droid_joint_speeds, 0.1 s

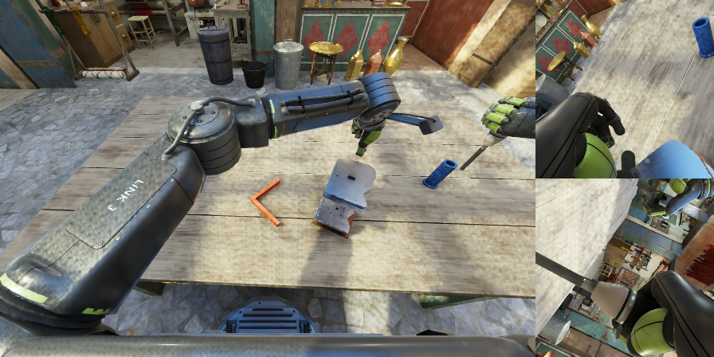R joints 35 72 -6 59 127 -68 -145, 546 -590 272, 95 -9 -31, 9 100 -2, 0, tips 16 42 123, 21 49 125, 4 45 122, -12 47 122, -28 50 109. L joints 95 -20 -88 55 67 -63 45, 507 -271 199, 4 -2 -100, -81 59 -5, 11, tips 18 -29 107, 18 -66 108, 6 -43 74, -10 -40 66, -22 -40 59. Torso joints 353. Base. Head 0 50. Camera 100 -5 557, 64 0 -77, 0 -100 0

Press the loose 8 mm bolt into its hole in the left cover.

[0.59, -0.21, -0.20, -0.59, -0.38, -0.01, -0.18, 1.00, 0.000, 0.000, 0.000, 0.000, 0.000, 0.000, 0.000, 0.000, 0.000, 0.000, 0.000, 0.000, 0.000, 0.000, 0.000, 0.00, 0.00, 0.00, 0.01, 0.00, 0.00, 0.00, 0.89, 0.000, 0.000, 0.000, 0.000, 0.000, 0.000, 0.000, 0.000, 0.000, 0.000, 0.000, 0.000, 0.000, 0.000, 0.000, 0.000, 0.000, 0.000, 0.00, 0.00, 0.00]
